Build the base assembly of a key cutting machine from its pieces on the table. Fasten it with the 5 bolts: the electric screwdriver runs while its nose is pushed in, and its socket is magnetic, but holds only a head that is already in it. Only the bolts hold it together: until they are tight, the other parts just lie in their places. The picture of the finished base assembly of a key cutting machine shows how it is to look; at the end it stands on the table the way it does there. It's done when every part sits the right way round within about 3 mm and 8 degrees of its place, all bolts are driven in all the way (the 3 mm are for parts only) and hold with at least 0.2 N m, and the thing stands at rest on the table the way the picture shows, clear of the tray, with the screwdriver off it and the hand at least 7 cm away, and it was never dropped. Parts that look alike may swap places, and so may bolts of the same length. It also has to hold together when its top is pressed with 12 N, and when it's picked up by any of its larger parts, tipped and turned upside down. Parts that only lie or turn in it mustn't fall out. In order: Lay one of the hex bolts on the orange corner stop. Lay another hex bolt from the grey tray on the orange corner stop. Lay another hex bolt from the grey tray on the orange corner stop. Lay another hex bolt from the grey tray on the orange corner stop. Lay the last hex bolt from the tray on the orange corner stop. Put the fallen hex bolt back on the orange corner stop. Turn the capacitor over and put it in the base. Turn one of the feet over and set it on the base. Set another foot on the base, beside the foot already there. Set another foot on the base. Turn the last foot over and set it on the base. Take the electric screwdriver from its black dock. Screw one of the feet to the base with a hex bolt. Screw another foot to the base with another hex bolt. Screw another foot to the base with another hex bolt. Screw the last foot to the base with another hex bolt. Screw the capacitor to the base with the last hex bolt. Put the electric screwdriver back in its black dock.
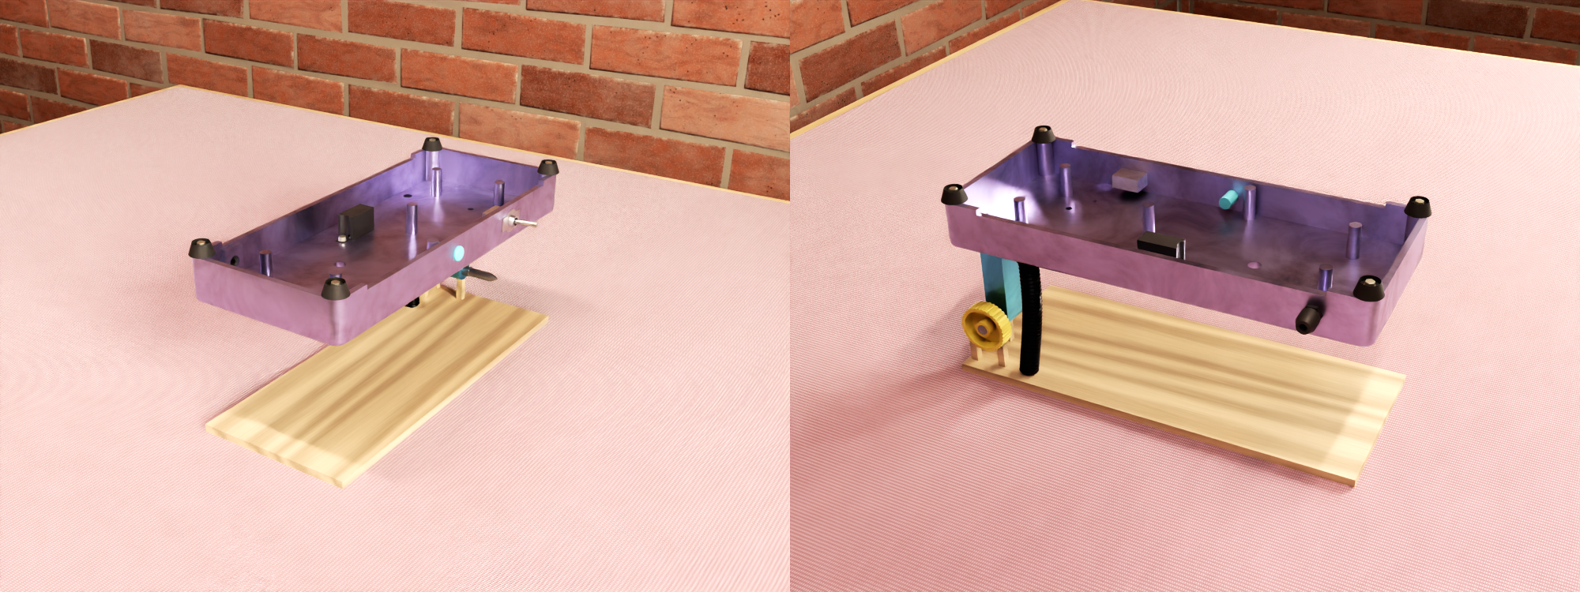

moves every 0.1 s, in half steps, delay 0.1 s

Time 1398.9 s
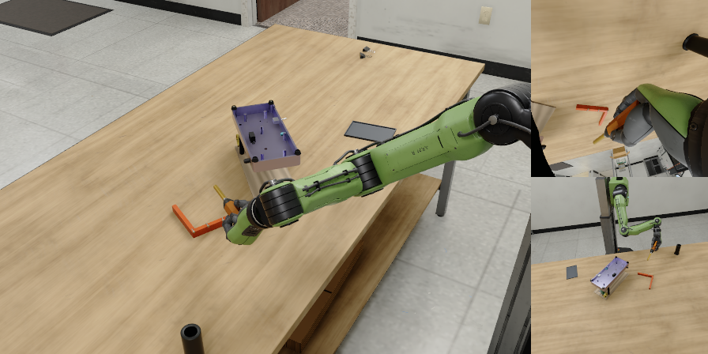C535 R476690484460519590468589467021t515529624i523564625m506566625r490543556e548676497

R498546499498492499500
R501554498498490499500
R505562498498488499500
R507562498496488499500
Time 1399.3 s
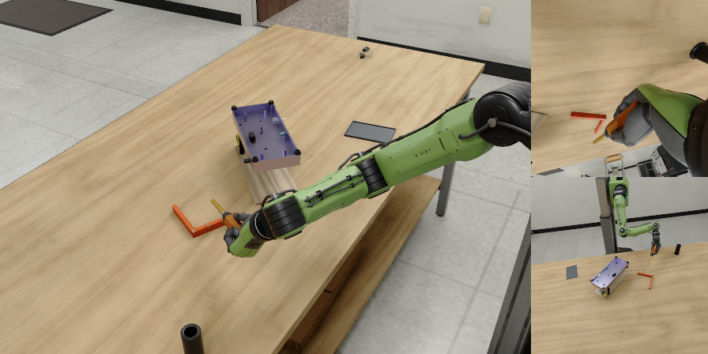C535 R476701484454520587471589464021t515529624i523564625m506566625r490543556e552679499

R509558499496490499500
R509550499496492499500
R509540499496492499500
R507532498
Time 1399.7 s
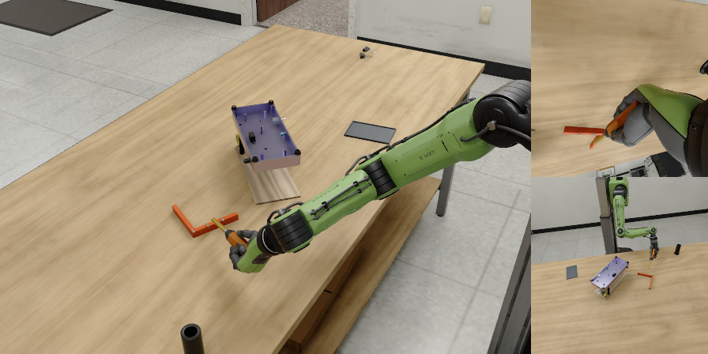C535 R477713484448523582475588460021t515529624i523564625m506566625r490543556e557682501

R505518498498496499500
hold
hold
hold
hold
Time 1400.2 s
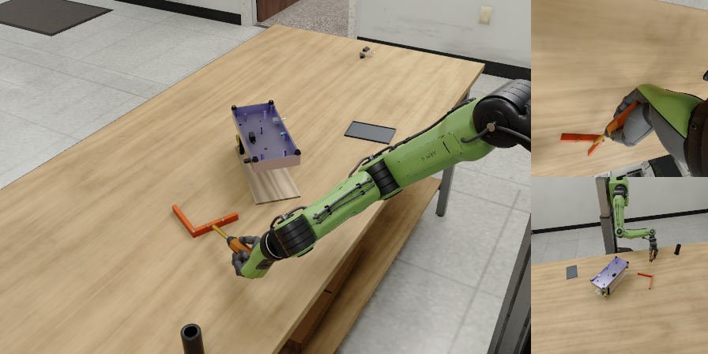C535 R478716484446524581477588458021t515529624i523564625m506566625r490543556e559683502

R500498500
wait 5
Rt500530488
hold
hold
Rt502530489
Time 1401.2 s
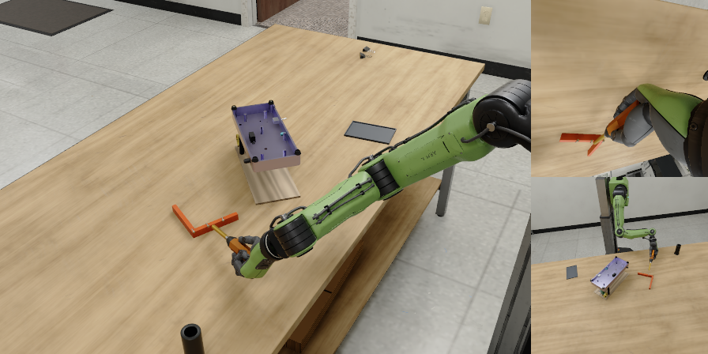C535 R478716484446524581477588458021t514529624i523564625m506567625r490543556e559683502

hold
Rm500483492
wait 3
Rm499483493
hold
Rt503530489
hold
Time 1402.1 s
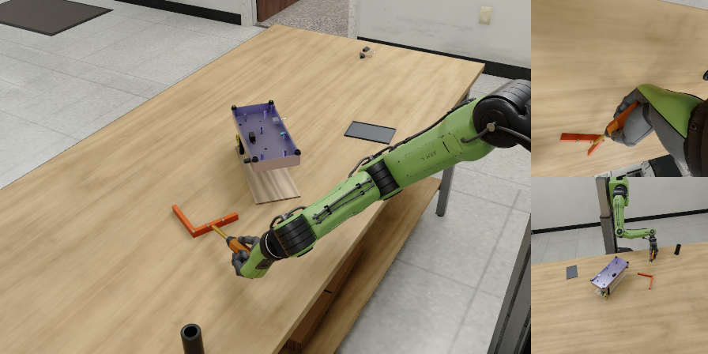C535 R478716484446524581477588458021t514529624i523564625m507567625r490543556e559683502

Rt503530488
hold
hold
hold
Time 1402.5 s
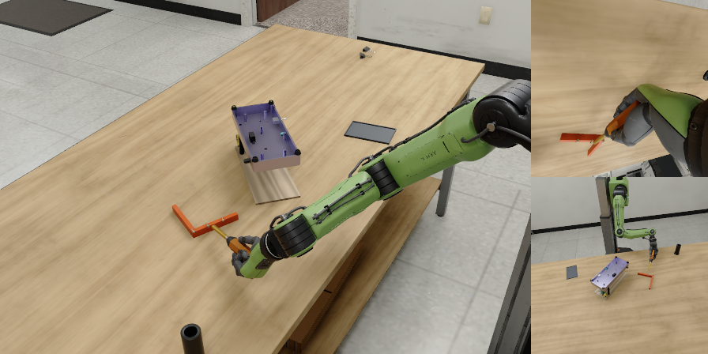C535 R478716484446524581477588458021t514529624i523564625m506567625r490543556e559683502

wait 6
Rt503530488
hold
hold
hold
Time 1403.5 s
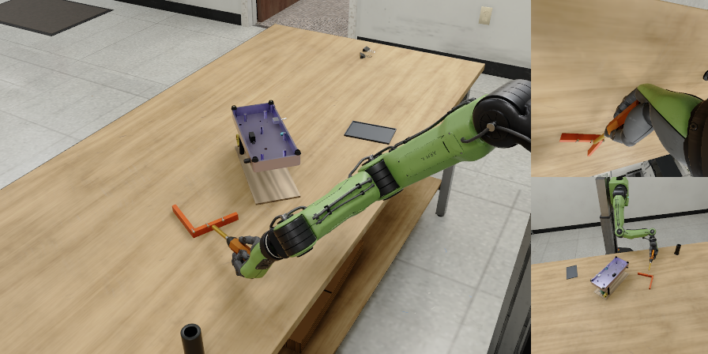C535 R478716484446524581477588458021t515529624i523564625m506566625r490543556e559683502

hold
hold
hold
hold
hold
hold
hold
Rt501529488
hold
hold
hold
hold
hold
hold
hold
hold
hold
hold
hold
Ri498485495
hold
hold
hold
hold
hold
hold
hold
hold
hold
Rt501529489
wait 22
Rt500529489
hold
hold
hold
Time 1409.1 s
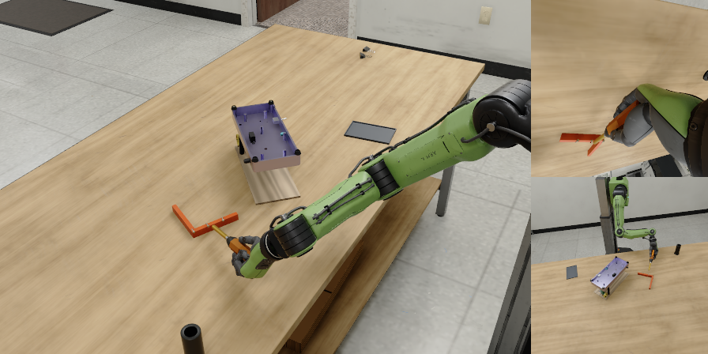C535 R478716484446524581477588458021t515529624i523564625m506567625r490543556e559683502

Rt501529489
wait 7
Rt502529489
hold
hold
hold
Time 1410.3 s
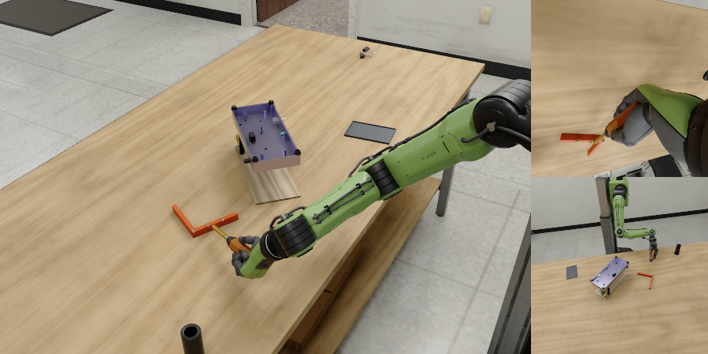C535 R478716484446524581477588458021t515529624i523564625m506567625r490543556e559683502

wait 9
R500500500
R493506506500502500500
R486512510501504498500
R484512513
R486510514500502500500
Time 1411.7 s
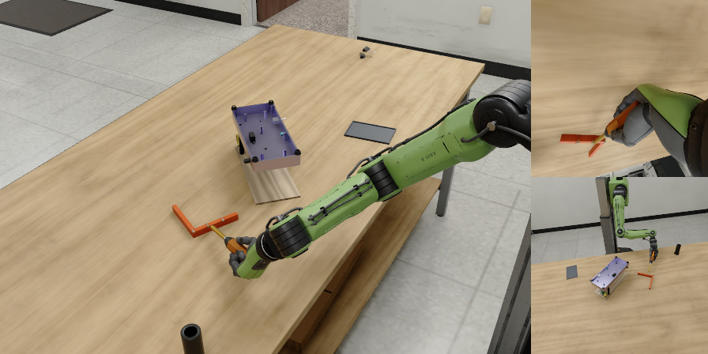C535 R476718486448524582477588459021t515529624i523564625m506567625r490543556e559683501

R491506512499502502500
R495502507499502504500
R497502503
R499500502
